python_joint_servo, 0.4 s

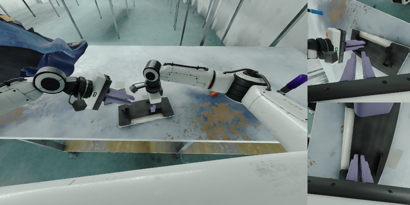R joints 71 17 -84 87 73 -89 -28, 457 -35 29, -1 1 -100, 99 12 -1, 6. L joints 65 58 -72 119 92 -49 -97, 436 70 155, 19 -69 -70, -41 59 -70, 16. Torso joints 327. Base. Head -6 54. Camera 142 -8 526, 59 -6 -81, -10 -99 0
right.servo_j([1.244, 0.292, -1.465, 1.517, 1.274, -1.558, -0.484])
right.gripper.move(0.006)
left.servo_j([1.141, 1.019, -1.260, 2.084, 1.614, -0.862, -1.696])
left.gripper.move(0.016)
torso.move(0.327)
base.move(0.000, 0.000, 0.000)
head.move(-0.105, 0.942)

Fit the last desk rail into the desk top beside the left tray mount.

right.servo_j([1.240, 0.297, -1.464, 1.520, 1.273, -1.550, -0.487])
right.gripper.move(0.018)
